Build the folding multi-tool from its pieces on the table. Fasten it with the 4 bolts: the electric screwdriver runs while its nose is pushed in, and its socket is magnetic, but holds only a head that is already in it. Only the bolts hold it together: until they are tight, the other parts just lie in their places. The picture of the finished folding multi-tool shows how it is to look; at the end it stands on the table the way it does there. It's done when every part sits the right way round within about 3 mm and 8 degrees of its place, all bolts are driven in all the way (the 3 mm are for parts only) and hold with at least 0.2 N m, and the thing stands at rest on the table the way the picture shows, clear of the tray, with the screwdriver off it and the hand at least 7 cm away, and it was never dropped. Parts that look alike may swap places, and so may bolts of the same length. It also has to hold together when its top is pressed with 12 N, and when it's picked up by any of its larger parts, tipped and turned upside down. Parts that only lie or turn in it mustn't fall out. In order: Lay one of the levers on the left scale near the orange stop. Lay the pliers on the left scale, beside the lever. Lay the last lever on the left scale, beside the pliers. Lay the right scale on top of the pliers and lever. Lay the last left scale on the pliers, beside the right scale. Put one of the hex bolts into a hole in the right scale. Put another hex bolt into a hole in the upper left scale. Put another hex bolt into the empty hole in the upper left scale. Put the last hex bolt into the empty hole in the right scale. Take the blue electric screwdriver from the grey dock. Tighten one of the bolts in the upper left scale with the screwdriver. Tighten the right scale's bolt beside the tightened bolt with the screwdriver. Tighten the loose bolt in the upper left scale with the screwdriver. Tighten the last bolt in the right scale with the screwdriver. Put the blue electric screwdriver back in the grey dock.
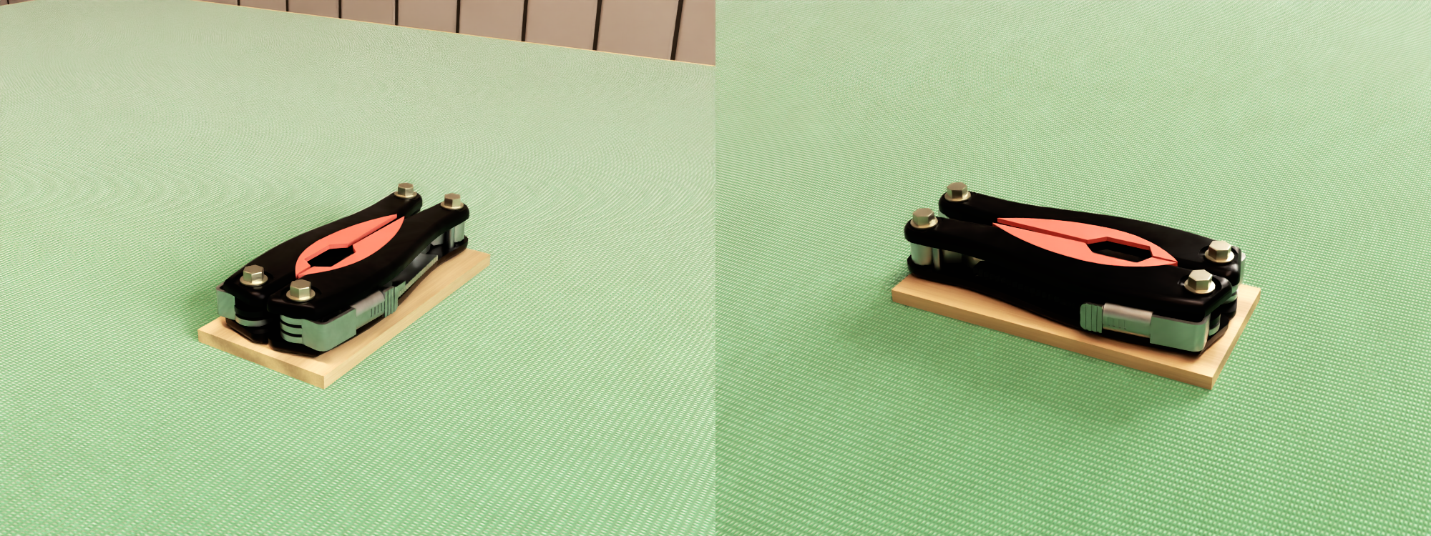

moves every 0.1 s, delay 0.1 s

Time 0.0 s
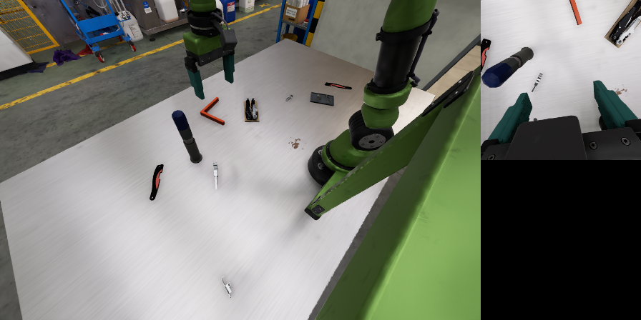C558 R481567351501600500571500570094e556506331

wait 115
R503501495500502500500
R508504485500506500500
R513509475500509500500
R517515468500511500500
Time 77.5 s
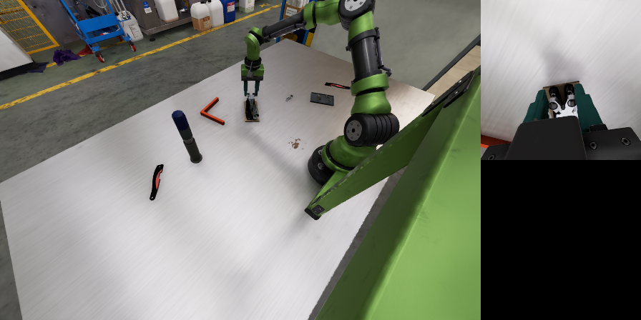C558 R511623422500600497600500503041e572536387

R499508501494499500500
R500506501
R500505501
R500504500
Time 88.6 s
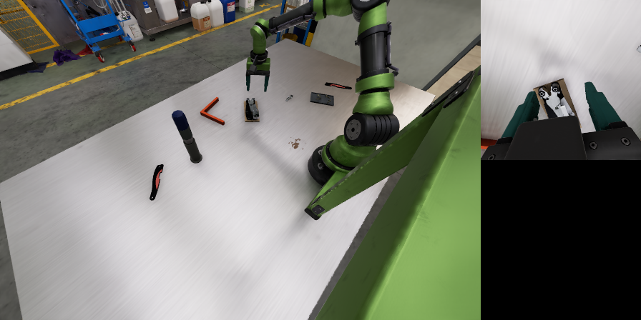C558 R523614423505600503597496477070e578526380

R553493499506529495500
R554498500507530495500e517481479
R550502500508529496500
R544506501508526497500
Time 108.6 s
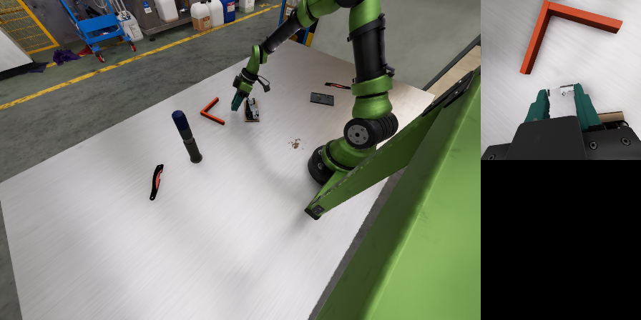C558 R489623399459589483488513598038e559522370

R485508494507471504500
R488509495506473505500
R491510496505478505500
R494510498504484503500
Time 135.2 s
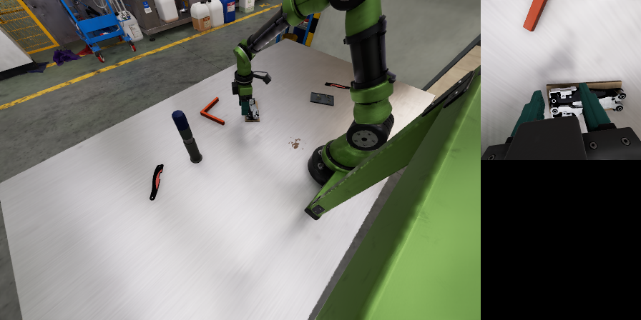C558 R502617392501600500484500599059e549514350

R495457497
R494452495500502500500
R494450494501503501500
R493450491501504501500
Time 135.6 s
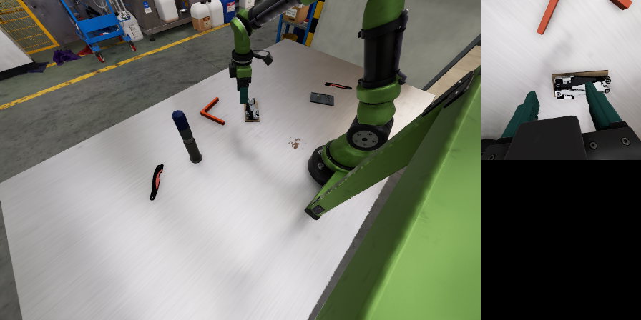C558 R499597391500600501487499599070e555509344

R491452488500505501500
R488454486500505501500
R486454485501506501500
R483456482501506501500
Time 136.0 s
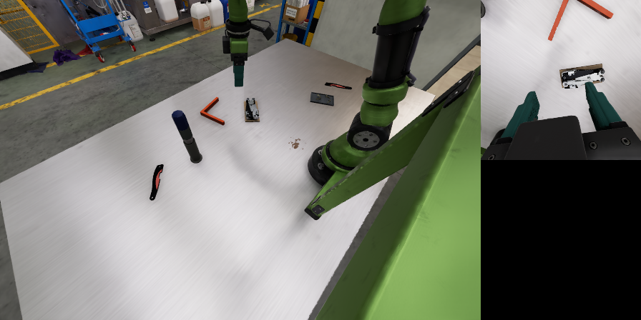C558 R495576385498600502495497600070e559507339

R481458479501507501500
R479461476501507502500
R477463473501508502500
R474468470501509502500
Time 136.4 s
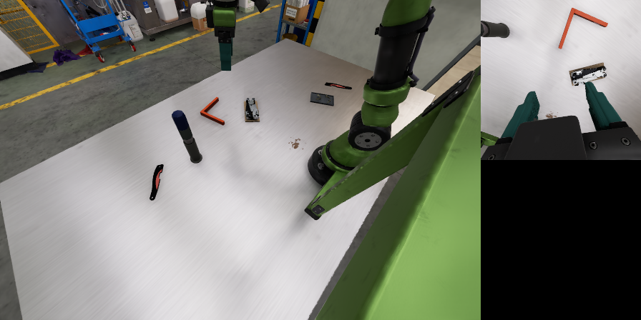C558 R486559375496600505506496600070e557507336

R473473468501509502500
R472478467501509502500
R470482466501510503500
R469486464501510503500
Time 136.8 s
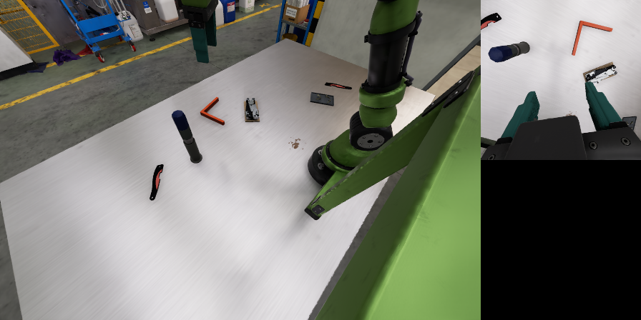C558 R473548361494600507520494598070e549510334

R467491463501510503500
R465498463501511503500
R464503462501511504500
R465509462501510504500
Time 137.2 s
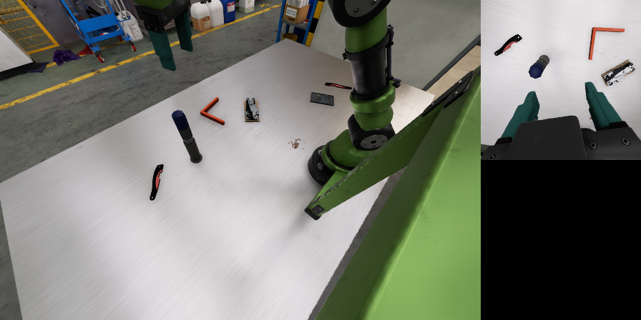C558 R459547344491599510536494593070e537517329

R466514463501510504500
R468520465501510503500
R470524467501510503500
R472529469500509504500
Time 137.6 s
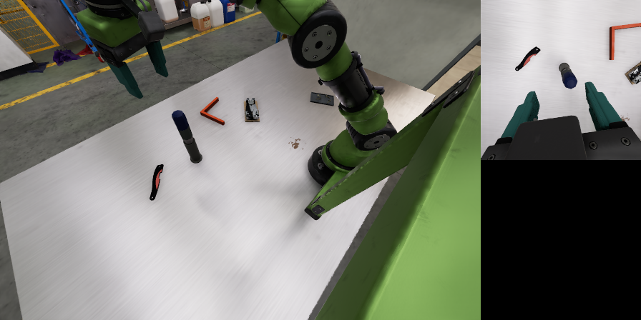C558 R445555329489598513550494586070e523530322

R473533472500508504500
R475537474500508503500
R478540476500507503500
R481543479500506503500
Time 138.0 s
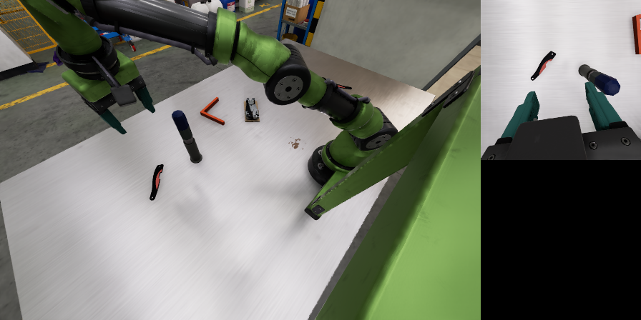C558 R435571318486598515560496580070e516541316

R483545481500506503500
R486547484500506503500
R489548486500505502500
R492548488500504502500
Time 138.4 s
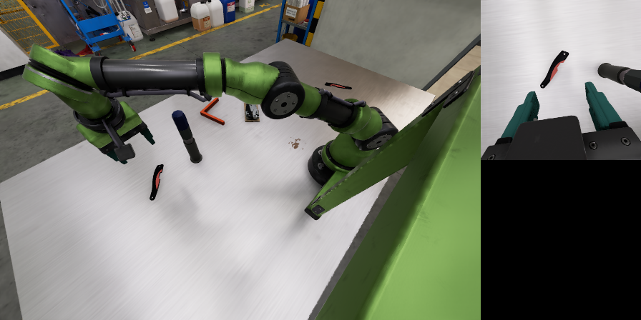C558 R429591311484597517567498574070e514545312

R493548490500504502500
R494545495500503502500
R496542498500502501500
R498533500
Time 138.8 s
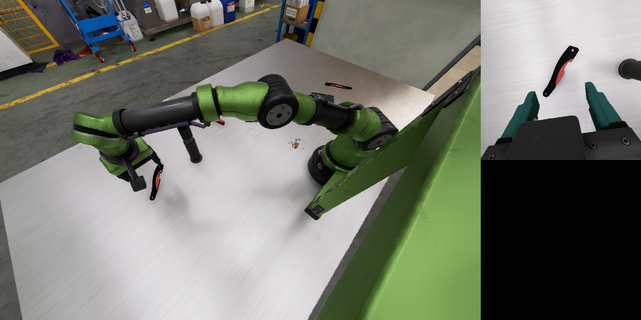C558 R426610308483597518571499571070e513549311

R499524500
R500513500
hold
hold
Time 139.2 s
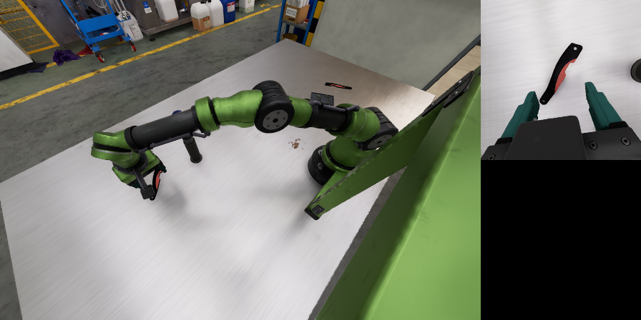C558 R426617308483597518571499570070e512551311

hold
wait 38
R498500501500498501500
R494499502500493504500
R489499504501488506500
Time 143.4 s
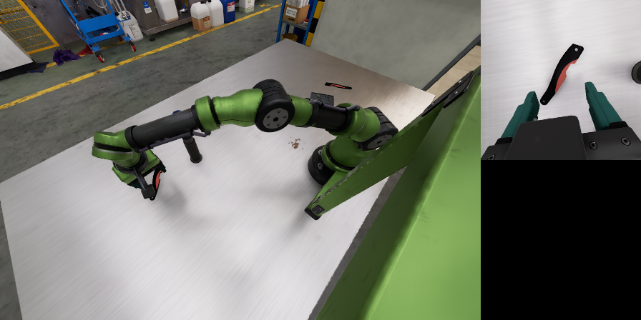C558 R425617308479596518568501574070e513549312

R484499506503483509500
R480501507504480511482
R477503508505478512500
R478506508507478512500
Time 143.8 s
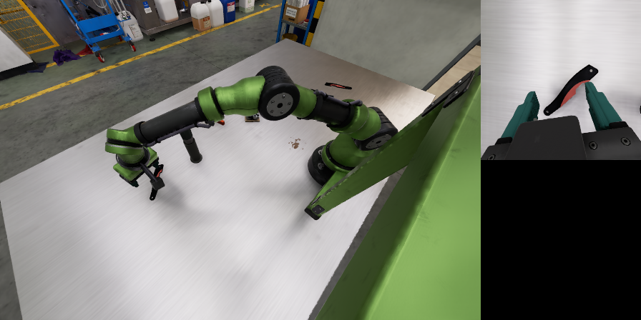C558 R418617311464592515548505588070e514546314

R481508507507481511500
R486509505506485509500
R492512504504489507500
R496511502503493505500
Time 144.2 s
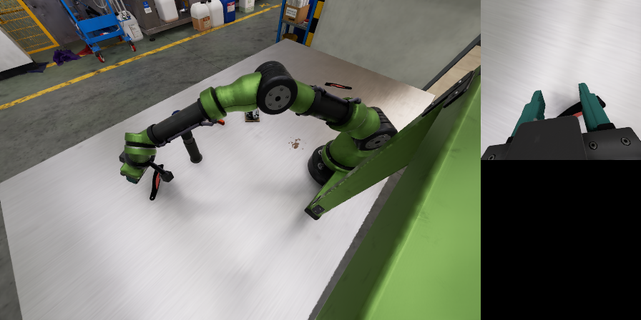C558 R411622314446583511521501598052e513545319

R498506501
hold
R500500500
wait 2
R500502500
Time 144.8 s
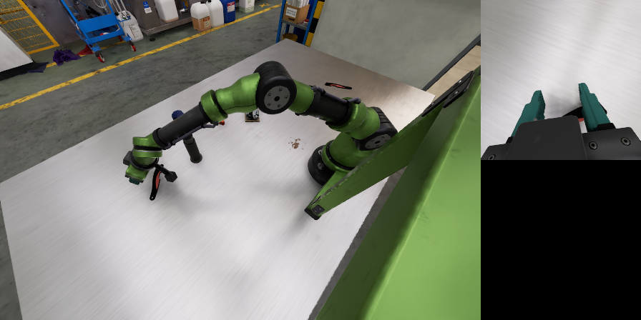C558 R410624314444582511519500598052e513546318

R499508500
R499514500
R500514500
R500510500
